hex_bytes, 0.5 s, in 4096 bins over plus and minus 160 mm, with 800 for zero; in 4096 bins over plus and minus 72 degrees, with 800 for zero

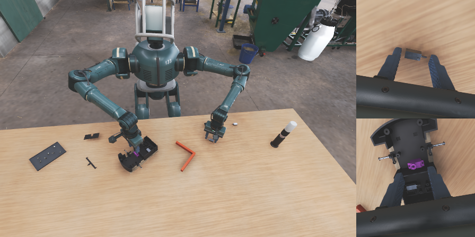R -177 762 453, -1 100 -1, -72 0 69, 42. L 255 842 580, -1 100 0, -90 -1 43, 49. Base. Camera 863, 5 75 65, 100 -6 0

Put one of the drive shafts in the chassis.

8008008008008008009E57FD80082A8008008008E8800800800
